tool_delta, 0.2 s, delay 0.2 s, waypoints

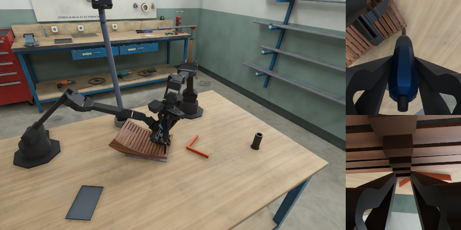R 5 700 806, 69 71 -13, 18 0 98, 17. L -13 535 715, -16 98 -16, 71 0 -70, 27. Camera 751, 2 54 84, 100 -4 0

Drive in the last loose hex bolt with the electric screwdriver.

R500500499499500499491 L499500499500501499491
